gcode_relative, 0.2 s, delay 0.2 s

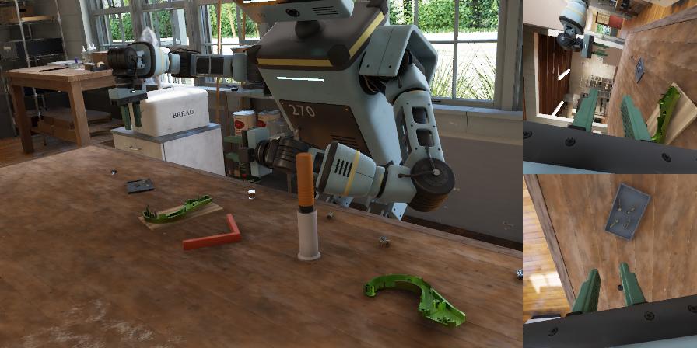R 423 -495 944, -1 0 -100, 99 10 -1, 29. L 438 -9 937, 0 -100 -3, 0 3 -100, 33. Base. Camera 1270 982 1264, -65 -70 -30, -71 70 -7

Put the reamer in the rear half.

T1 G91 G1 X5.3 Y-32.3 Z-28.4 A-0.1 B-0.1 C-12.9 S28.8
T2 G91 G1 X0.5 Y0.1 Z0.3
